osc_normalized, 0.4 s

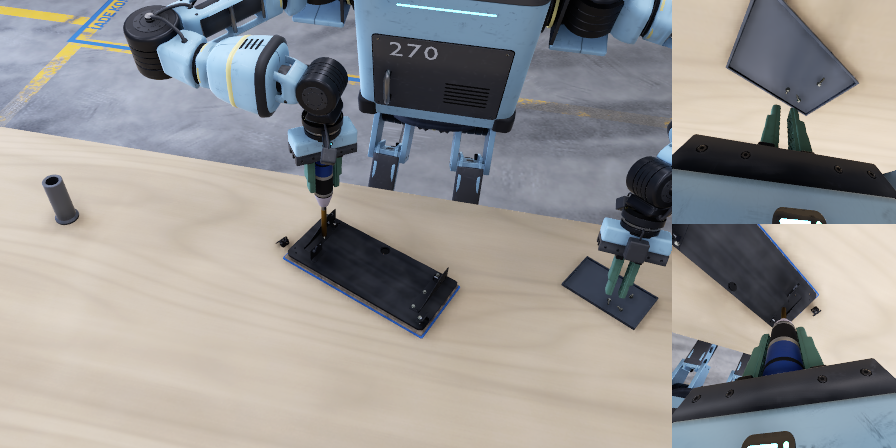R 350 -170 168, -1 0 -100, 56 -83 0, 35. L 380 381 51, 37 -4 -93, 10 99 0, 12. Base. Camera 1185 43 959, -67 -15 -72, -23 97 1

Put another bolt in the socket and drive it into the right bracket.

[-0.003, 0.016, -0.006, 0.000, 0.000, 0.000, 0.54, 0.000, 0.000, 0.000, 0.000, 0.000, 0.000, 0.79, 0.000, 0.000, 0.000]
